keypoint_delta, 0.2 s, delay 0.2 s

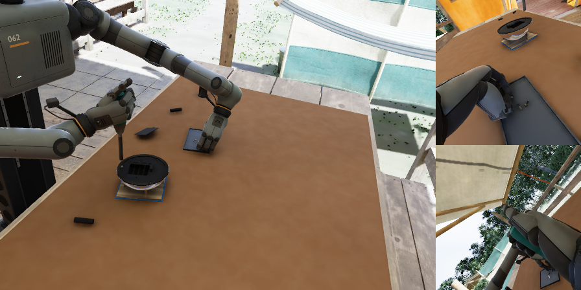R -207 419 882, 23 -30 93, 94 -17 -28, 0, tips 71 94 78, 24 40 87, 6 34 79, -12 30 73. L 13 716 1066, -28 96 7, 14 -3 99, 0, tips 17 -40 107, 24 -52 109, 6 -44 75, -13 -40 67. Base. Camera 1478, 6 55 83, 99 -10 0

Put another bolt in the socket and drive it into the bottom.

R500499500500500500500500500t496501501i500500493m500502493r500501495 L500498500499500500499500500t501498498i500503497m500500495r500500495 B500500500
